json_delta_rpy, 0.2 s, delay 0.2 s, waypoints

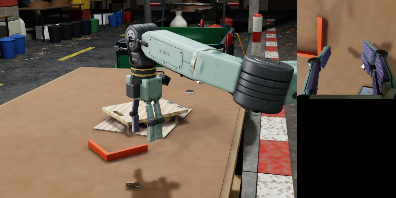R 676 115 100, 0 -1 -100, -84 55 -1, 66. Base. Camera 381 1092 483, 27 -92 -28, -96 -27 -2

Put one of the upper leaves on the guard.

{"arm": {"position": {"x": -9.1, "y": 122.0, "z": -11.5}, "rotation": {"roll": 0.7, "pitch": 0.2, "yaw": 1.0}}}
